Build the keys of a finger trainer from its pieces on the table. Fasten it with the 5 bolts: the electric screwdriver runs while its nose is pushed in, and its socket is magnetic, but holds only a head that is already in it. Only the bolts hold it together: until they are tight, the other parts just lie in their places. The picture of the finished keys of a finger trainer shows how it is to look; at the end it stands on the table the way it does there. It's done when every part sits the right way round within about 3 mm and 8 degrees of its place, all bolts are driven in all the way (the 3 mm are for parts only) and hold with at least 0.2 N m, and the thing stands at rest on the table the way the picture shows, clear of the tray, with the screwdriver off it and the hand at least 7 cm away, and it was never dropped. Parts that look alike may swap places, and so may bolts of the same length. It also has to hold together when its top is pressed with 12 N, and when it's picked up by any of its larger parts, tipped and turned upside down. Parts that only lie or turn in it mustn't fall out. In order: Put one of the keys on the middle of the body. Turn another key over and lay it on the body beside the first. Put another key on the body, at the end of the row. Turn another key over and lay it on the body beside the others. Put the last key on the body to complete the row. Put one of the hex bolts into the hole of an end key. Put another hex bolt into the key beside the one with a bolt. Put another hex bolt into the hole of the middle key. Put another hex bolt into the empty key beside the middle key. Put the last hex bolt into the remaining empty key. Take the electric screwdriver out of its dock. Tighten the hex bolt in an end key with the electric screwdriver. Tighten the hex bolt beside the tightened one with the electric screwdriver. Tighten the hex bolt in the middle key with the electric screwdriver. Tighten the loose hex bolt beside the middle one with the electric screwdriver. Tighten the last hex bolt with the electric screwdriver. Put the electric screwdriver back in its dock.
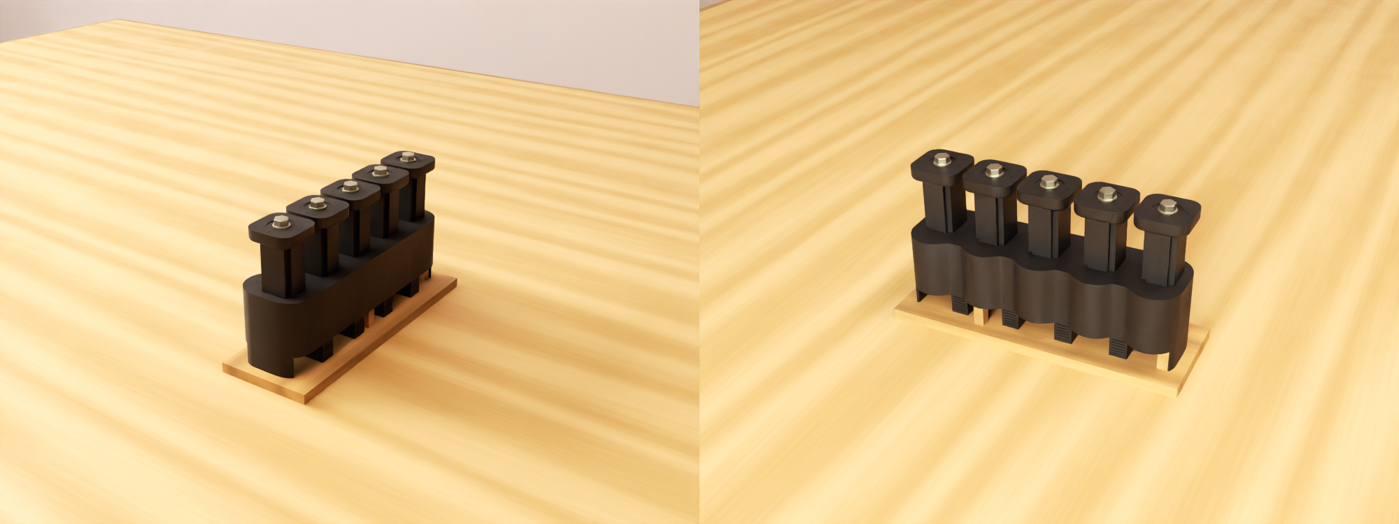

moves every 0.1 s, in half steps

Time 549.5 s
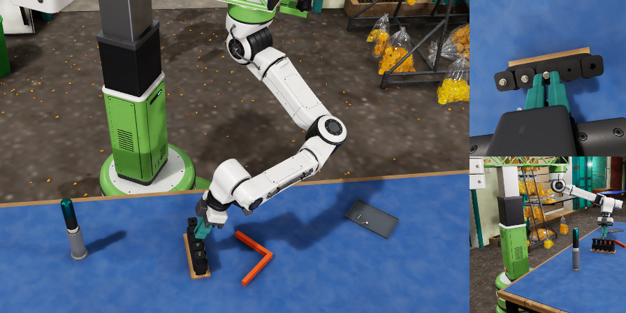C543 R487796484465593492478500598008e576744536

R502498500
hold
R502502500
hold
R500502500
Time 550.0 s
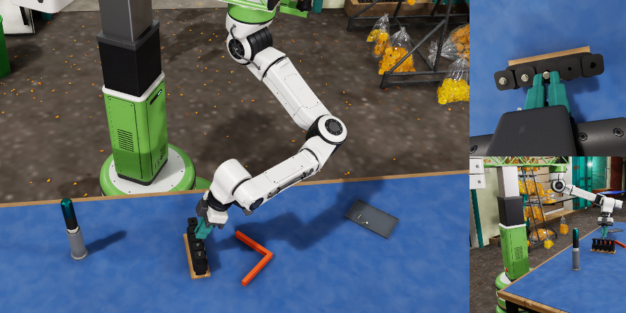C543 R488796484465593492478500598008e576744536

R498502502
hold
R498500500
hold
R498500500
hold
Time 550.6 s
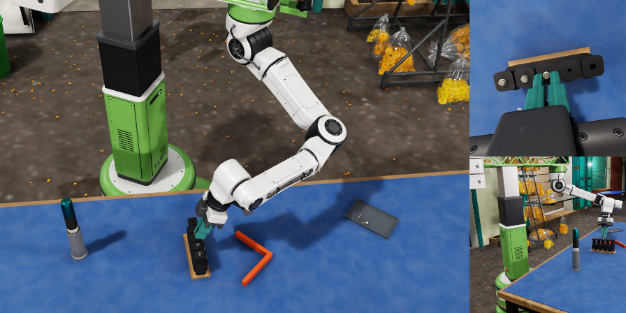C543 R487796484465593492478500598008e576744536

hold
R500502500
R502502500
R502504500
hold
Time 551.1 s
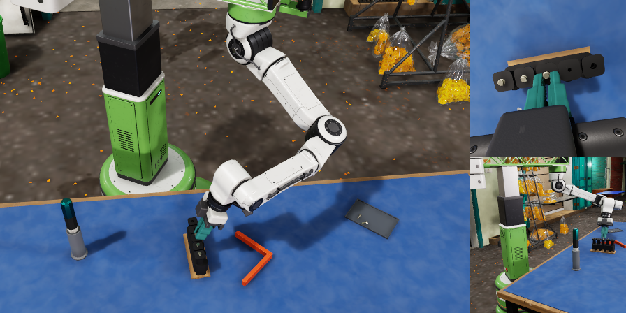C543 R488797484465593492478500598008e576745536

hold
hold
hold
hold
hold
hold
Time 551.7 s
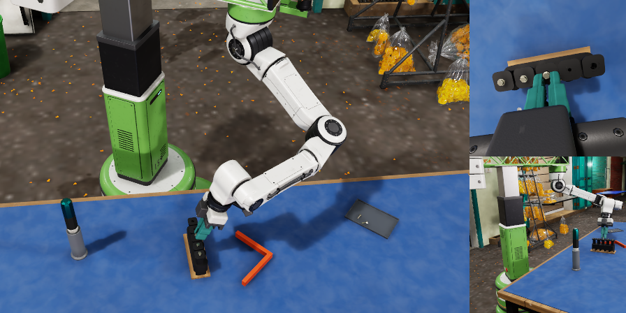C543 R488797484465593492478500598008e576745536

hold
hold
hold
hold
hold
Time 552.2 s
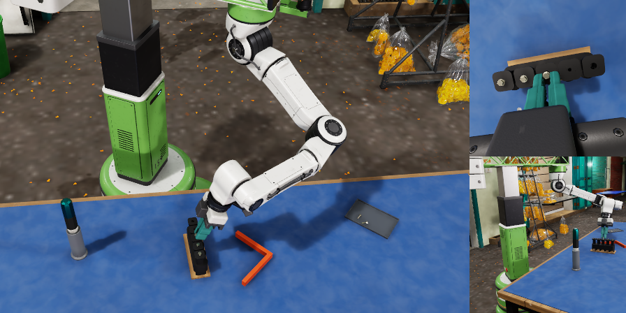C543 R488797484465593492478500598008e576745536

hold
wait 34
R500502500500500500515
R500502500500500500508
hold
hold
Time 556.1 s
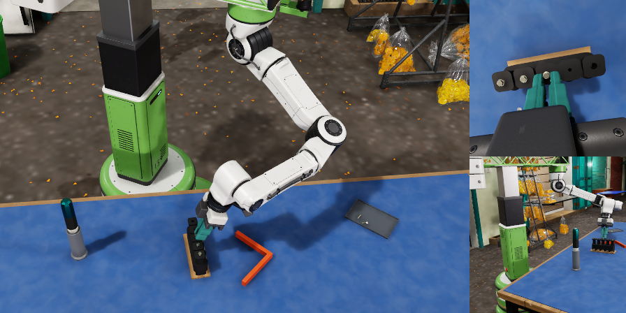C543 R488798484465593492478500598014e576745536

hold
hold
hold
hold
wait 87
R502490502
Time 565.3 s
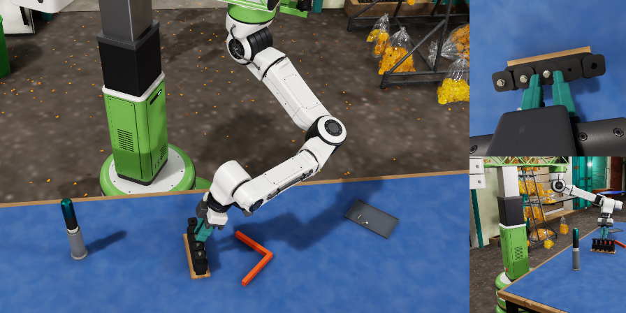C543 R488798484465593492478500598016e576745536

R504470504502498500500
R524460509504492500500e522476508
R562468521508478500500
R593482528514460500500
R595490534522444500500e557496561
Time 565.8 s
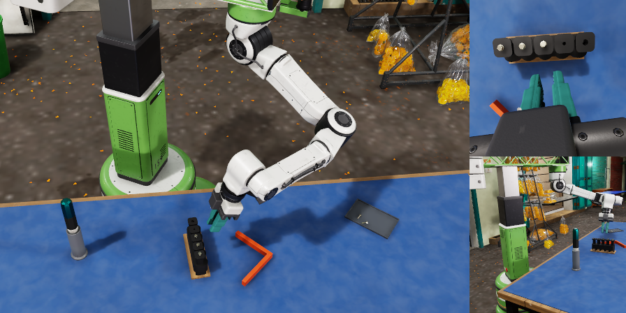C543 R500791488466594492463495593016e584742543

R591496534526432497500
R589498532528426497500
R589502530526424497500e539498559
R591504530526424497500
R595504530524424497500
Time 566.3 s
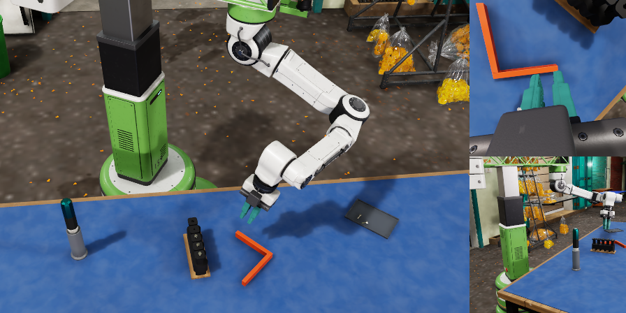C543 R521790495472596493418480553016e596741559

R593504532524424495500e533496565
R591504532522424496500
R591506530520424496500
R591508530520422496500e523498562
R591508532518422496500
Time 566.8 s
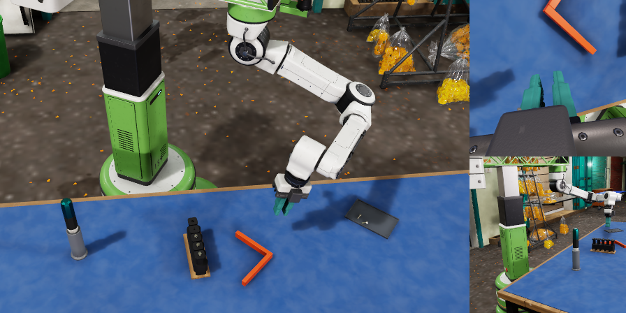C543 R548792504480598495405479475016e604741577

R593508532516422496500
R591506528516422496500e513496556
R591508526516422494500
R591512530514422494500
R591514530512422494500
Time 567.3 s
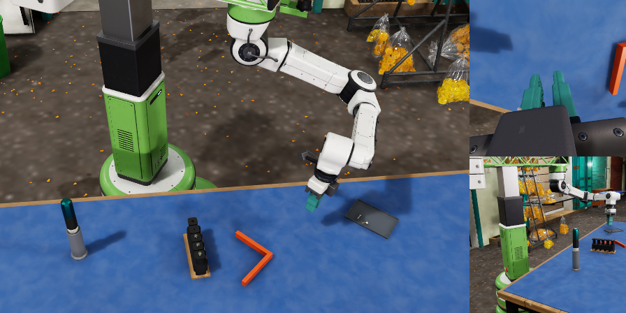C543 R572794512487599497446490417016e607741592

R591516528510422494500e503500544
R589518526510422494500
R589520528508422494500
R587524528508422492500e497508534
R587528532506422492500
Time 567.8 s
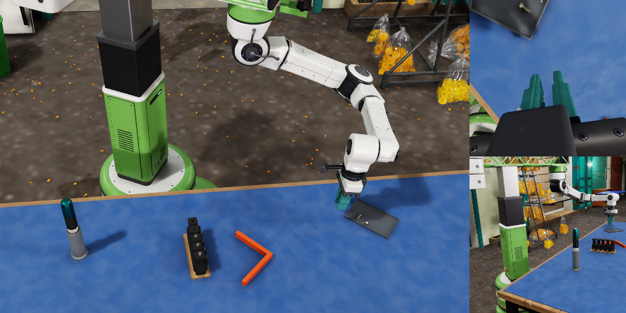C543 R596800520494600499515500401016e607743603

R583532532504426492500
R579536528504436494500e495514524
R568540520502452494500
R548546517502468496500
R526544511500482498500
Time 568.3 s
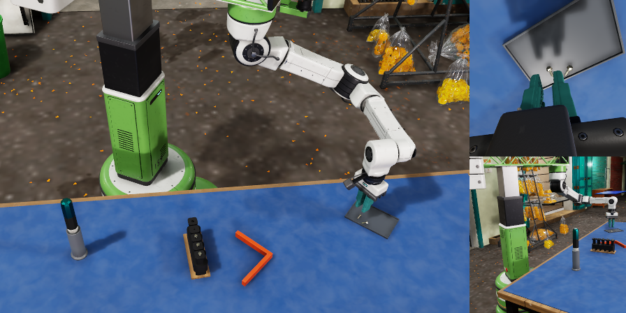C543 R615810526499600500562501421016e605747608

R512536504
R504522502500498498500
R500510500
hold
hold
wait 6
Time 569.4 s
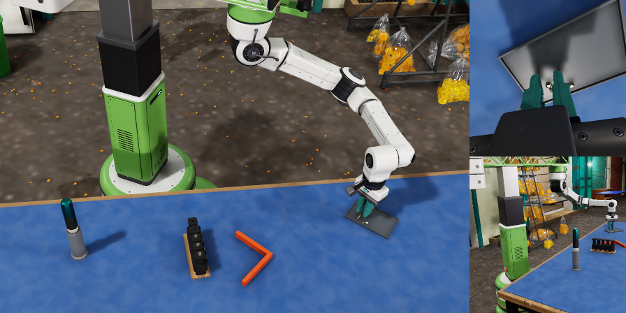C543 R616816527500600500565500424016e603750608

hold
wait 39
R498502500500492500500
R498504502500482500500
R498508502500482500500e498504502
R498512502500488500500
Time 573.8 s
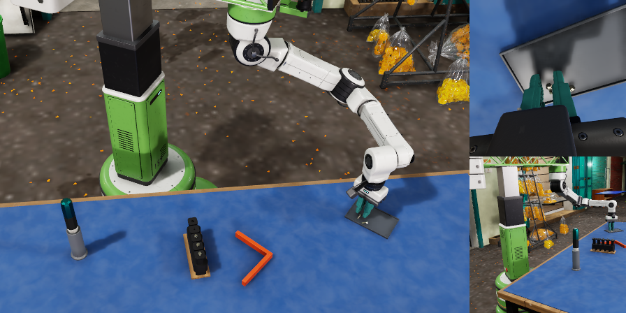C543 R616817527500600500572500431016e603751609

R498512500
R498508502
R500504502
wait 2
R500500500500500500484
hold
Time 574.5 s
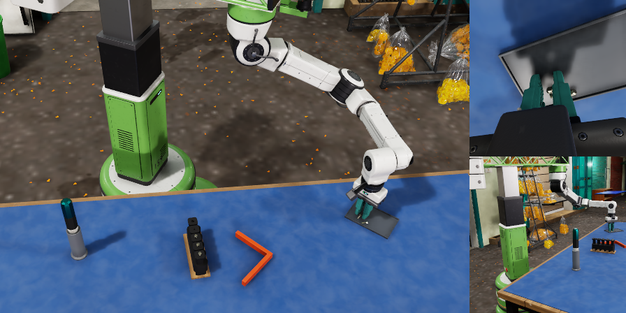C543 R616819527500600500573500431016e602752609

hold
hold
hold
hold
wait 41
R498496500
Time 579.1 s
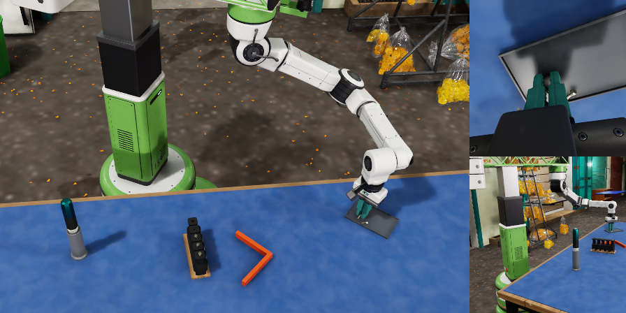C543 R616819527500600500573500431008e602752609

R498478498
R496458496500504502500
R476440491500518506500
R452434487500534512500e516468488
R434440483500552518500
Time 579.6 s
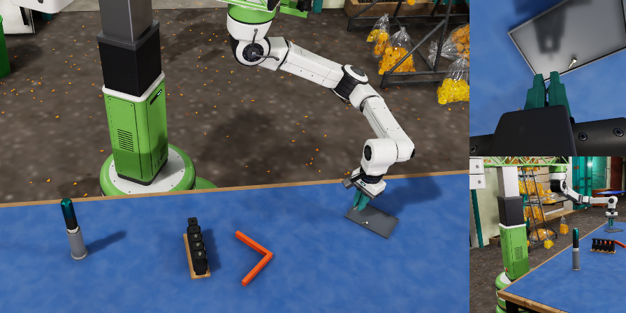C543 R611807526496600500563503423008e605747608

R426452482498564522500
R424466482497570524500
R426472482493572526500
R424478482491572528500e499500470
R422480480487570528500
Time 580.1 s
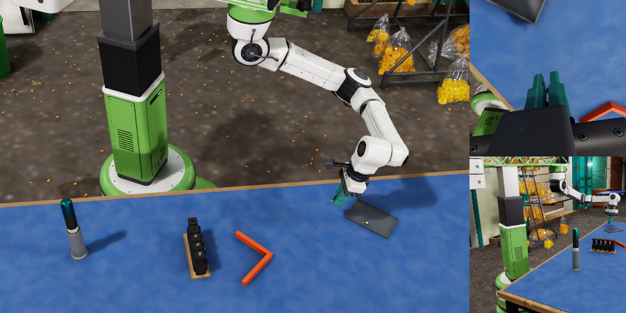C543 R589798520473596505498505400008e606746601

R424484482485568526500
R426486484481568528500
R424488482477566529500
R423488478475564529500e487522468
R419488476473564531500
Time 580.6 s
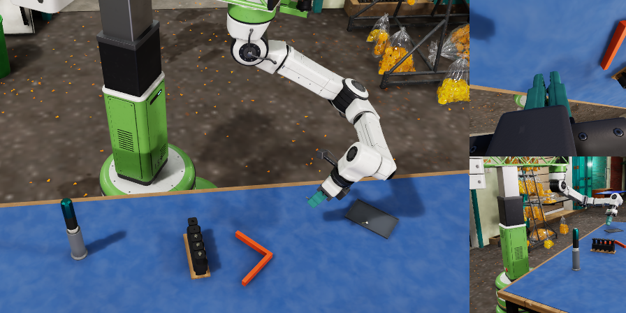C543 R569794515454588509443478421008e603751593

R421486478471562531500
R422486480467560531500
R423486478463560531500e479528468
R425488478461558533500
R427490478459554533500
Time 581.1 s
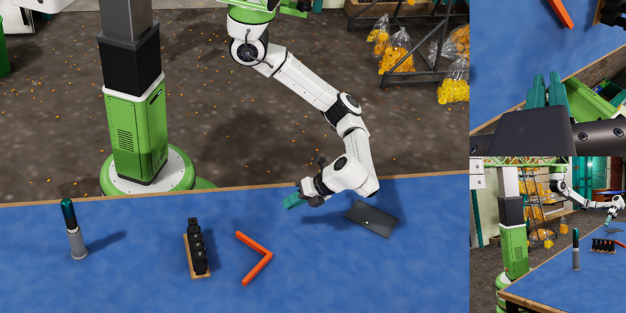C543 R549791509436576513424440473008e597758583

R426490480457552533500
R422492482455550533500
R424490484453548533500e465532475
R426488482451546533500
R426488480447544533500
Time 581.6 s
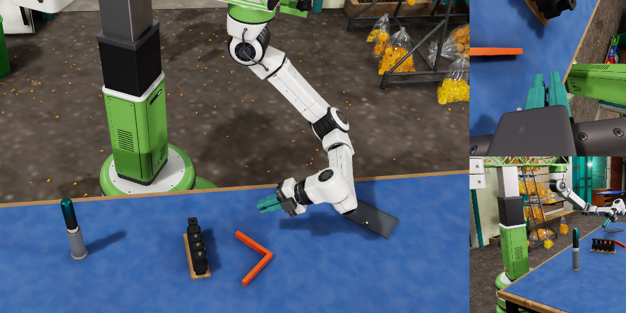C543 R529788504421560516448422535008e588767576

R423490478445540535500
R425492478445538535500
R426494480445536535500e455530475
R426494480441532535500
R428492480439530535500
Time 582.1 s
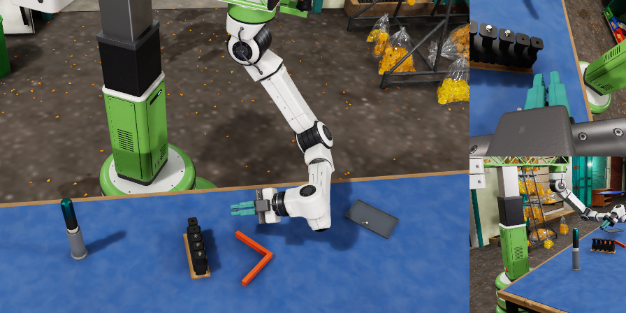C543 R509786498410541518491444582008e576776569

R428494480439526535500
R426496480439524535500
R426496480445520533500e454522479
R426498482453514529500
R434502481464508521500
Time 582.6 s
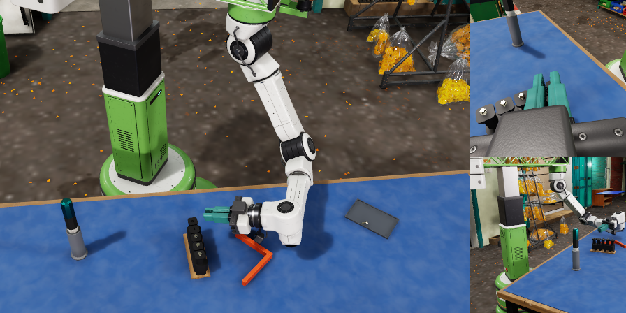C543 R489785493405523520518491598008e563783562

R442508485476504513500
R462514491488502506500
R480518494
R494516496498500500500
R498514498
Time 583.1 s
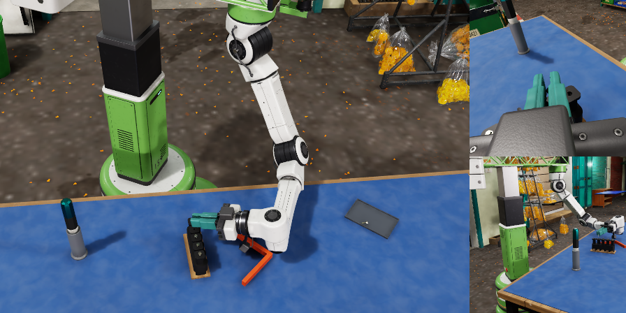C543 R482789491404520519520500598008e557784560

R500508500
R500504500
R500502500
hold
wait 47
R500502502
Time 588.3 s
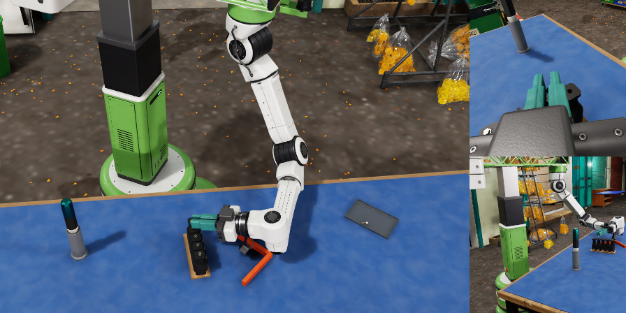C543 R482790491404520519520500598008e557785560

R500504500
R498506500
R498506500500500498500
R498506500
hold
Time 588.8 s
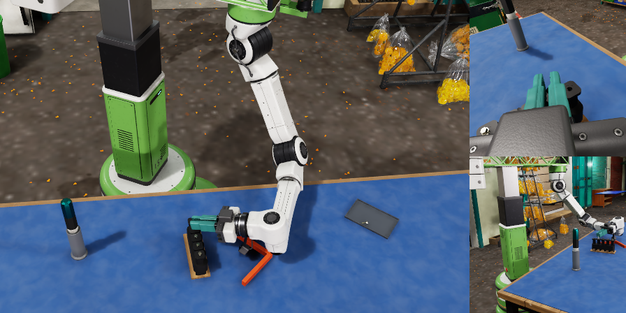C543 R482792491404521519520500598008e556785560

R500502500
R498502500
hold
R500500498
hold
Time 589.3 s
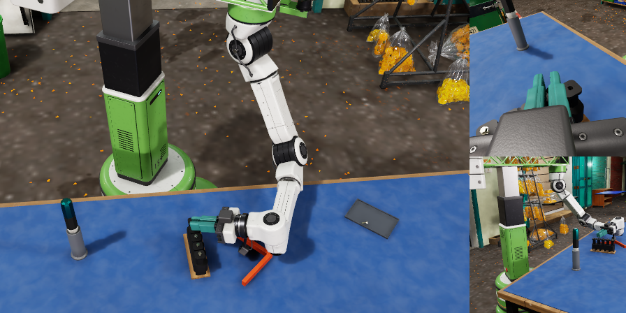C543 R482792491404521519520500598008e556785560

R502500500
R502500502
R500500504
hold
hold
R500502500
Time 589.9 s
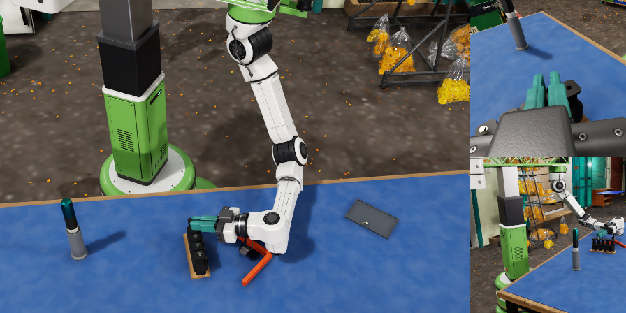C543 R482792491404521519520500598008e556785560

R500502498
hold
hold
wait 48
R500502500
R500504500
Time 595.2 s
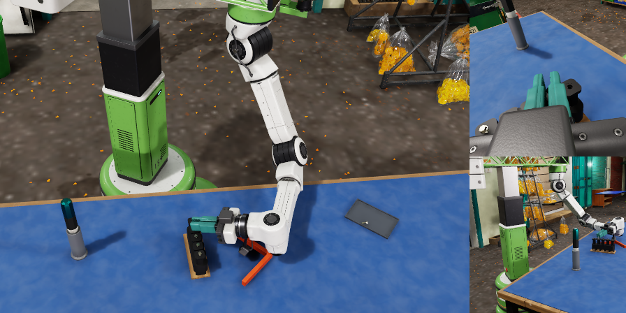C543 R482793491404521519520500598008e556785560

R500504500
R500504502500500500514
R500502502500500500508
hold
hold
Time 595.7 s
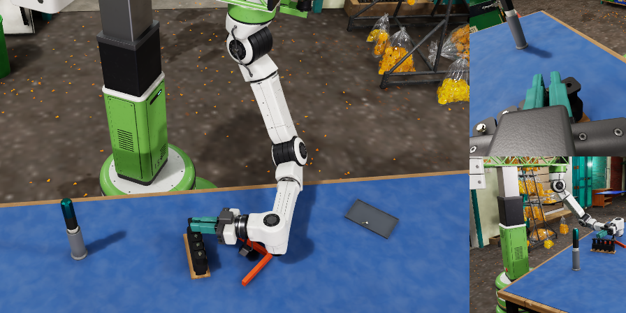C543 R482794491404521519520500598010e556785560

hold
hold
hold
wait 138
R500498500
R500480498e510492496
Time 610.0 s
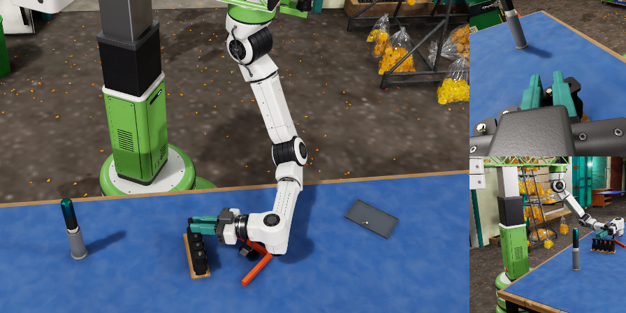C543 R482793491404521519520500598016e556785560

R506462498502500500500
R538466505510496492500
R574482514522492484500
R595494522537486475500
R595500524549480467500e563476531
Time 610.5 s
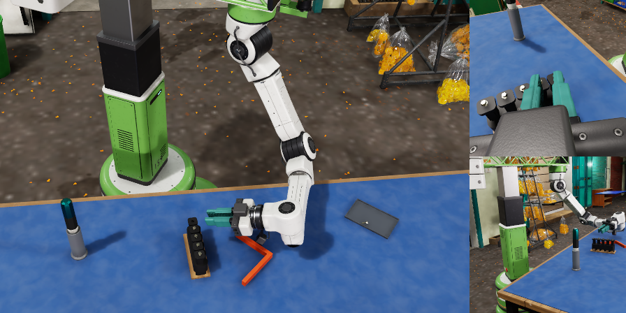C543 R495787493406529518513483598016e564782564

R593502522555476463500
R592504518557472461500
R588506516555468461500
R588506516553464463500
R588508518551462465500e555462529
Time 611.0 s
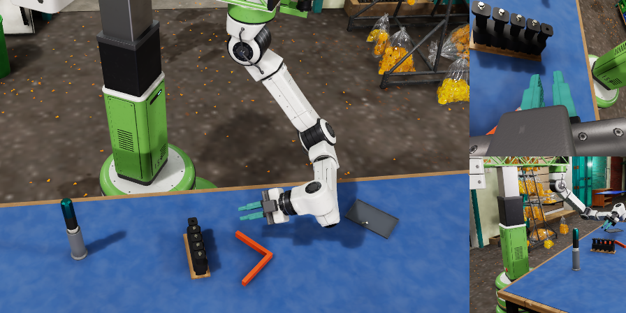C543 R517789498415550513479443579016e580774571

R590508518549460465500
R592508516545456465500
R590510516543452465500
R592510520541450467500
R593510524539448469500e539462539
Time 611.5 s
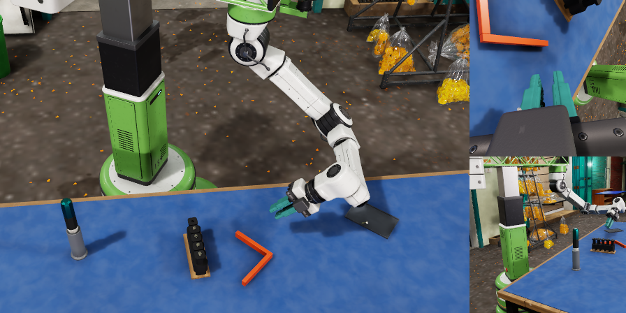C543 R544791503431573506431433527016e592765580

R591510522537444469500
R592510520535442469500
R592512516531440471500
R590514514527438471500
R588516516523438473500e521474538
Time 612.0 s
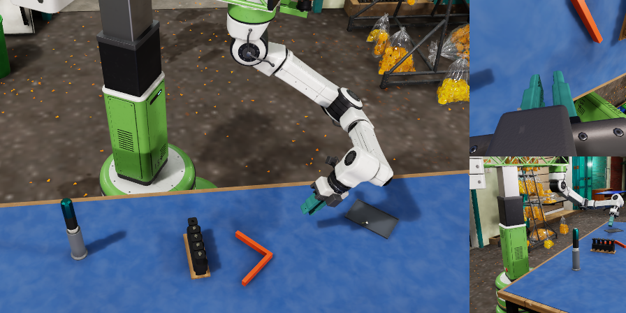C543 R568795508452588499418454466016e599757590

R590514520521436474500
R592514520519434476500
R590516518516432478500
R590518520512430478500
R590516520508430478500e505492540
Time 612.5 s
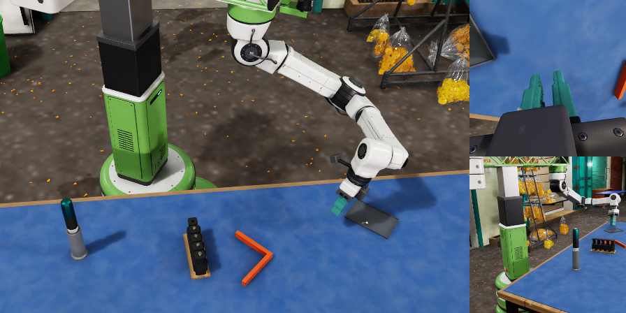C543 R592799513475596491448479417016e602753600

R588518518504430480500
R586522518502432482500
R580528516498440484500
R574532514498450486500e492510522
R560538513498464490500
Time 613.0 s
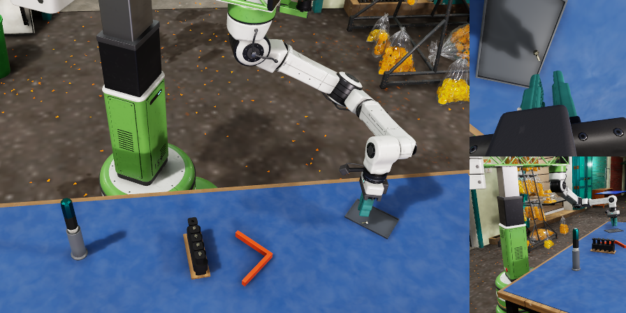C543 R612805517496599484495484401016e601754608

R546544509498478494500
R526540507498490498500
R510530504
R502516500500498498500
hold
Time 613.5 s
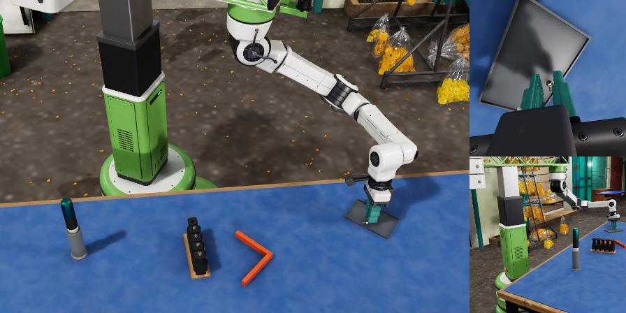C543 R621815519502599483510483402016e599758609

hold
hold
hold
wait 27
R502506500
R502516500
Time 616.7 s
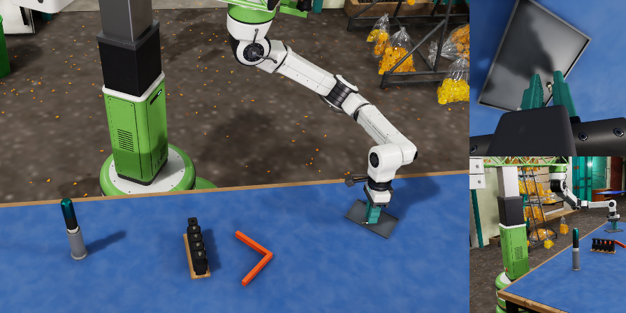C543 R621816519502599483510483402016e599758609

R500516500
R498510500
hold
R498502498
R500502498500500500484
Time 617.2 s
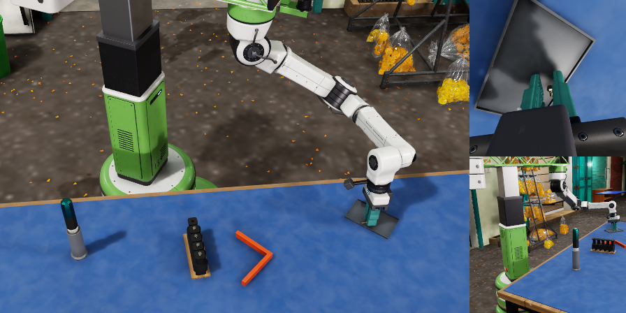C543 R621818519502599483510483402016e598759609

hold
hold
hold
hold
hold
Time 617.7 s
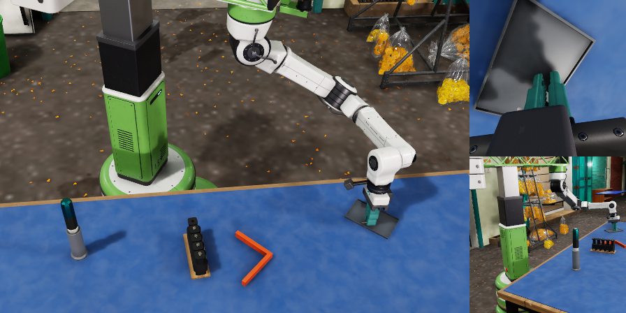C543 R621818519502599483510483402008e598759609

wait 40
R498496500
R498480500e508486504
R494458500500502502500
R472442499500514504500
R444436495502528506500
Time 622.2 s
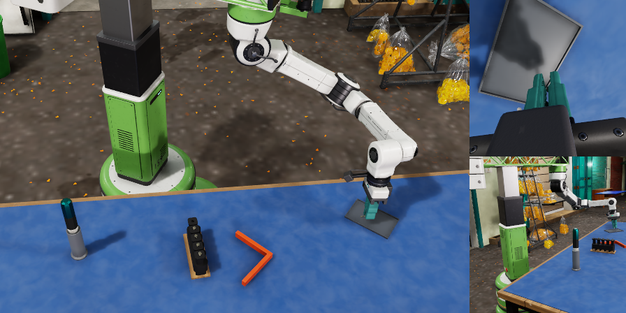C543 R617809518499599483503483401008e600756609

R424440490504546510500
R414452486504560516500e515476474
R408462486502568520500
R406470486498572520500
R406476486492572520500
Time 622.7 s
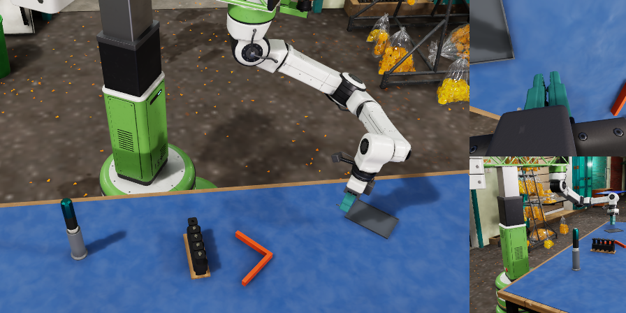C543 R594798515477597491451481415008e603752603

R406480486490570522500e497504468
R406482486489568524500
R406482488485566524500
R408484490481564526500
R410484490477564527500
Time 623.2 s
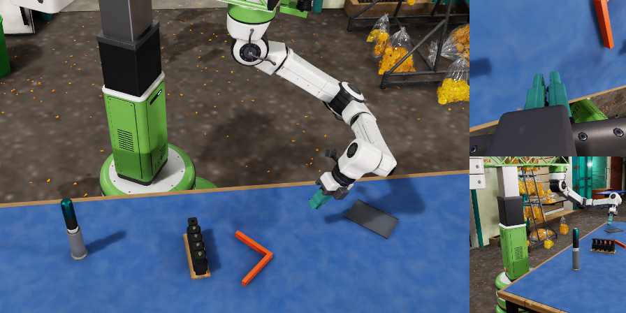C543 R569793512453589499419457461008e601755595

R410482486475564529500e483522464
R410482482471562529500
R408484482469558529500
R406484486465556531500
R408488488463554533500
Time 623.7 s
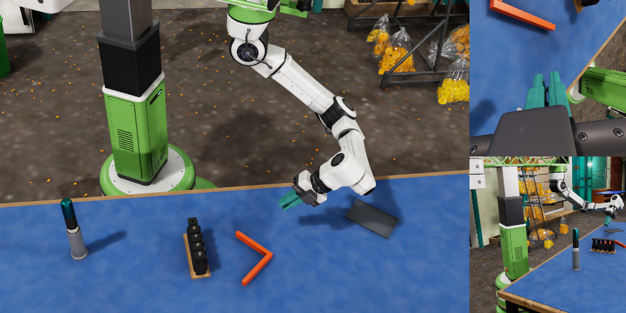C543 R545789508433574507429433522008e594763585

R408490490461550533500e463538473
R408492490457548535500
R408494490455546535500
R408494486453542535500
R408494486451540535500
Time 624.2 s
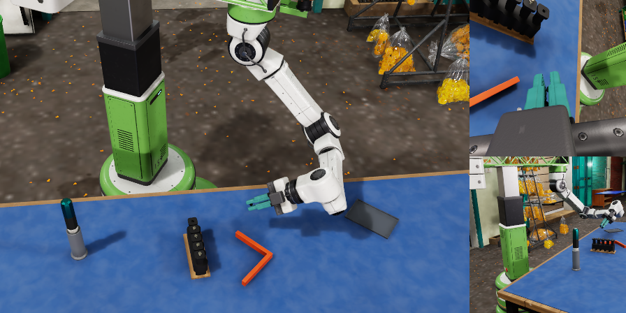C543 R520787505417554513471437572008e583774577

R408492486449536537500e449536475
R408494486447534539500
R410496486447530539500
R410500486447526537500
R414498486451520533500
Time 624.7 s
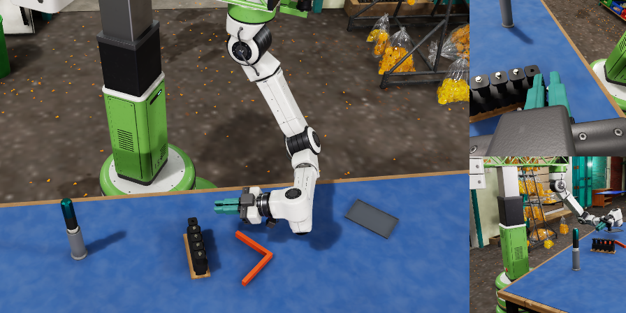C543 R496786501407530519512476596008e568783570

R418498486459514529500
R430498488470508521500e464512483
R442502491482504512500
R464510495490502506500
R482518498
